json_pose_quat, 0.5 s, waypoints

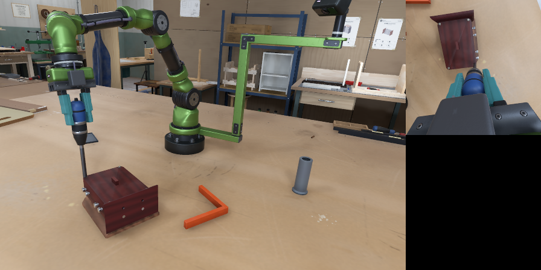R 483 -34 241, 9 21 -97, 94 -34 1, 36. Camera 928 512 450, -85 -39 -35, -44 90 5
{"arm": {"position": [0.483, -0.034, 0.241], "rotation": [0.063, -0.812, -0.572, -0.098], "gripper": 0.036}}

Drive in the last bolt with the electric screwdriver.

{"arm": {"position": [0.481, -0.034, 0.234], "rotation": [0.064, -0.811, -0.575, -0.090], "gripper": 0.026}}
